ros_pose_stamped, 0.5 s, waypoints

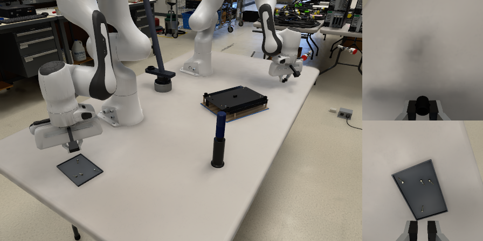R 160 -718 855, 0 0 -100, -50 -87 0, 13. L 571 409 800, 0 0 -100, -64 -77 0, 16. Camera 842 -1113 1375, -47 72 -51, 84 54 -1
right_pose: {position: {x: 0.1603, y: -0.7182, z: 0.8549}, orientation: {x: -0.966, y: 0.259, z: 0.002, w: 0.001}}
right_gripper: {position: 0.0134}
left_pose: {position: {x: 0.5711, y: 0.4086, z: 0.8004}, orientation: {x: -0.940, y: 0.342, z: -0.002, w: 0.000}}
left_gripper: {position: 0.0165}

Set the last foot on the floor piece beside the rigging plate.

right_pose: {position: {x: 0.1604, y: -0.7182, z: 0.8549}, orientation: {x: -0.966, y: 0.259, z: 0.002, w: 0.000}}
left_pose: {position: {x: 0.5160, y: 0.3250, z: 0.8437}, orientation: {x: -0.934, y: 0.358, z: 0.001, w: -0.001}}
left_gripper: {position: 0.0105}
